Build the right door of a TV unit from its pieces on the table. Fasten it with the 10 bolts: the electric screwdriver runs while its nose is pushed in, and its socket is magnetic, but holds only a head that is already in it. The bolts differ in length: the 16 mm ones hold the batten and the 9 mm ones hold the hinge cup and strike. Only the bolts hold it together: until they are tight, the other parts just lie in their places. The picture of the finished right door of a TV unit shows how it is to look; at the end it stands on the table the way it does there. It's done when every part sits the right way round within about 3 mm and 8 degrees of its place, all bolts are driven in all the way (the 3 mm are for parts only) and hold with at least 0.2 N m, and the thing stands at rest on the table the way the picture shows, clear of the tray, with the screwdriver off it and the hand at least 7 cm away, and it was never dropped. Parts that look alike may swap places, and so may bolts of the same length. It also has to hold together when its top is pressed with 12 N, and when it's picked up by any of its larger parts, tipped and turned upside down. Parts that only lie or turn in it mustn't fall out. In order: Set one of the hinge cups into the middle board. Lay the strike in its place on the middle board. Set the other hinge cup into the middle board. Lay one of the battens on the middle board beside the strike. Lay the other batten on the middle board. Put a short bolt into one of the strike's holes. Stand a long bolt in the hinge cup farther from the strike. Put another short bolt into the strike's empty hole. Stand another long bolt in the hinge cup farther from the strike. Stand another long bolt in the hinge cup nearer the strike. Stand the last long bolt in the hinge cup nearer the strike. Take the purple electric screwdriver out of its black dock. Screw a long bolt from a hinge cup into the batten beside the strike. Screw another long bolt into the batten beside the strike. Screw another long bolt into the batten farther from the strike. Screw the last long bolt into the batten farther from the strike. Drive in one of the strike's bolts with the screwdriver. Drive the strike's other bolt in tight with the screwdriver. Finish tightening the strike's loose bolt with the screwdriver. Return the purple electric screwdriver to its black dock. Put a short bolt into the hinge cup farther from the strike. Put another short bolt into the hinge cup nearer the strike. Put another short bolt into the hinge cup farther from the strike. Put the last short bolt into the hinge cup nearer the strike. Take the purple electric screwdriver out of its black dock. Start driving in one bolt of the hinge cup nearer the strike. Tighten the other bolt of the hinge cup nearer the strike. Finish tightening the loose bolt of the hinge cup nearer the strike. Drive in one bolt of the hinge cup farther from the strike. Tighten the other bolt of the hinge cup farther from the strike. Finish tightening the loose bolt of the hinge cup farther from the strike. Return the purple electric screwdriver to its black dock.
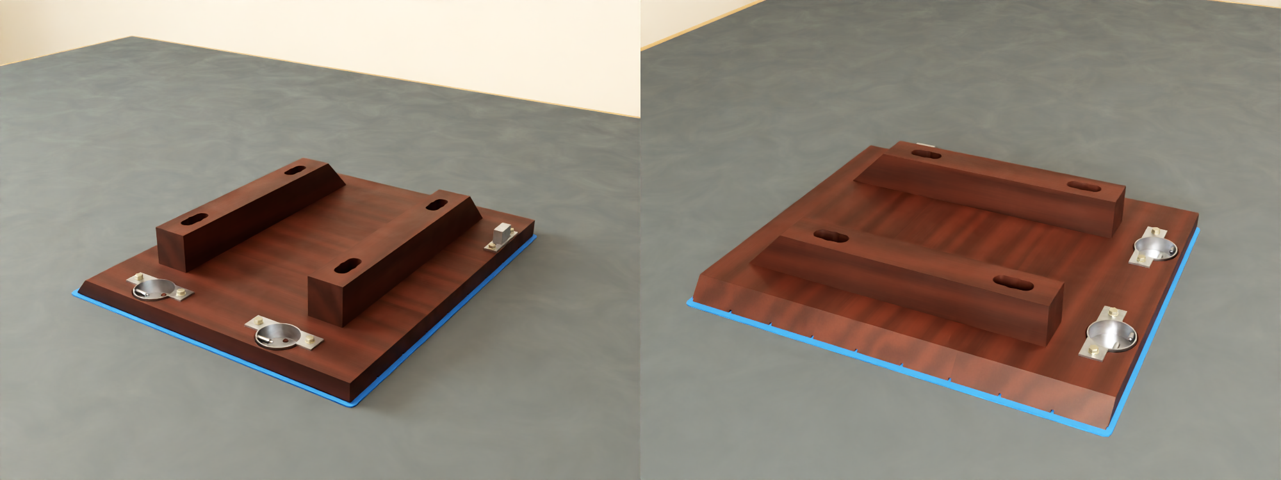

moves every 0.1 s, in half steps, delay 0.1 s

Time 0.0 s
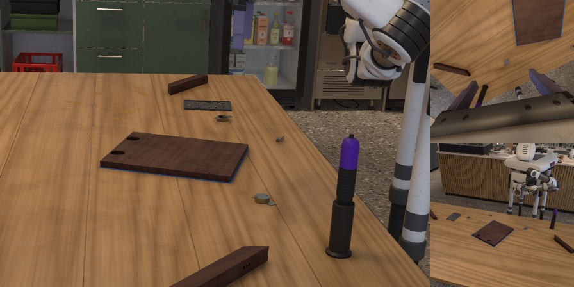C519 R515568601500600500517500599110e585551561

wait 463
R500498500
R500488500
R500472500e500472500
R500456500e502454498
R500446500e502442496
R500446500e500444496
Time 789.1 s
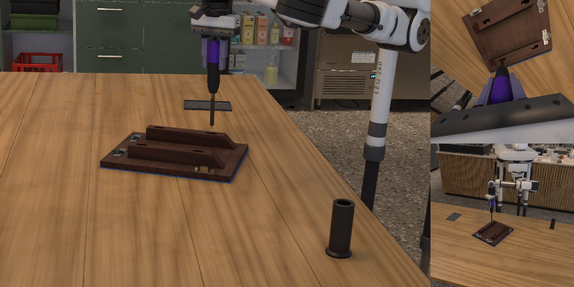C519 R503598680501600500407501536031e544545600

R500508500
R502508500
R502508500
R500506498
R500506498
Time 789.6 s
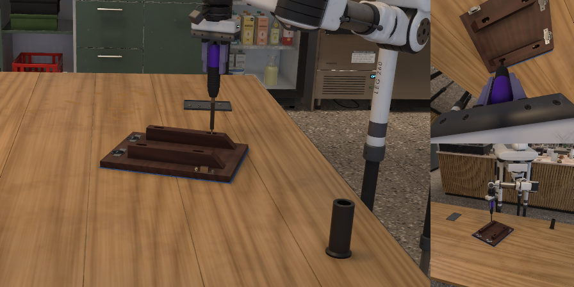C519 R503601680501600500407501536031e543546600

R500506500
R500506502
R500504502
R500502500
R502502500
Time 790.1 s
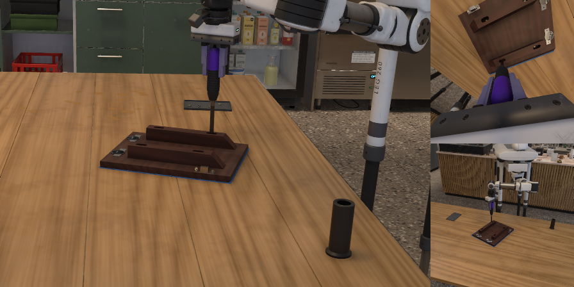C519 R503603680501600500407501536031e543547600

R502502500
R500502500
R498502500
R498502500
R500502500
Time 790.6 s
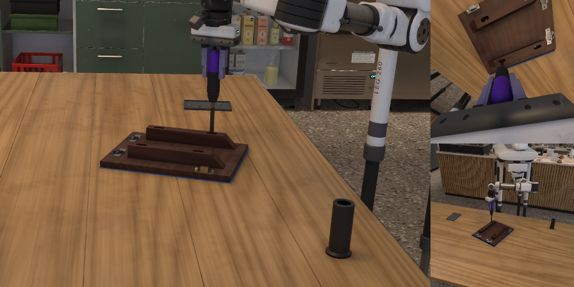C519 R503604680501600500407501536031e543548599

R500504500
R500504500
R500504500
R500504498
R500504498
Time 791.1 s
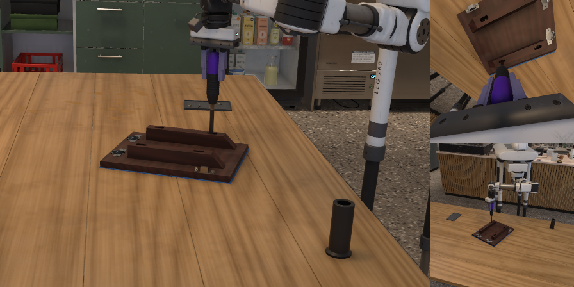C519 R503605680501600500407501536031e543548599

R500504498
R500504500
R502504500
R502504500
R500504500
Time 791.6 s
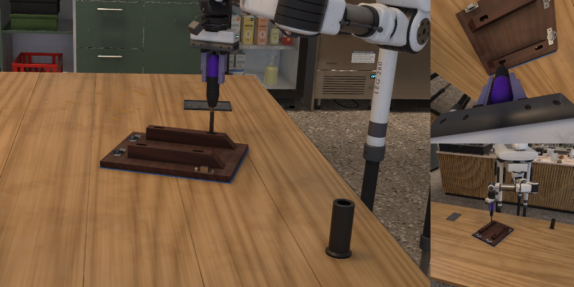C519 R503607680501600500407501536031e543549599

R500504500
R500498500
hold
hold
hold
